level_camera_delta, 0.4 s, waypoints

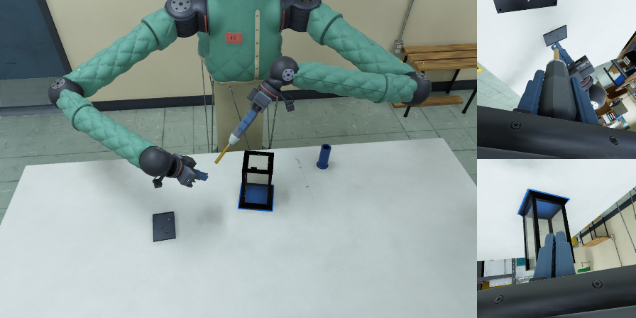R -125 934 826, 60 72 36, -53 2 85, 2. L 14 774 902, -58 74 -35, -15 -52 -84, 32. Base. Camera 1114, 0 72 70, 100 1 0

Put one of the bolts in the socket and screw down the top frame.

R515481508504504500498 L497505498500500500486
